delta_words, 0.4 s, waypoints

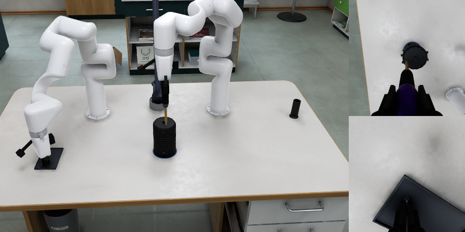R -575 1091 1274, 0 100 0, -57 0 82, 2. L -37 749 1341, 1 100 0, -11 0 99, 35. Camera 1119, 0 56 83, 100 0 0

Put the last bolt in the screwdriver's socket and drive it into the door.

R down 2 close 2 L left 1 down 8 close 35
